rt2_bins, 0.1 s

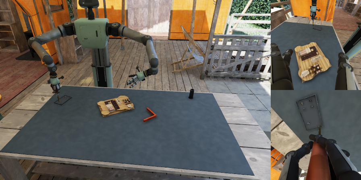R 499 -283 155, 2 -11 -99, 50 86 -8, 26, tips 0 -14 143, 23 -9 143, 0 30 147, -23 -2 145. L 451 401 271, 0 -91 -42, -100 0 0, 126, tips 0 76 145, 23 -102 130, 0 -74 147, -23 -102 129. Base. Camera 1808 554 987, -85 -6 -52, -7 100 0

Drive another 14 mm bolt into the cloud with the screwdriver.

0 128 128 127 127 127 128 233 128 128 128 128 128 128 128 128 128 128 128 128 128 128 128 128 128 128 0 128 128 128 128 128 128 128 128 128 128 128 128 128 128 128
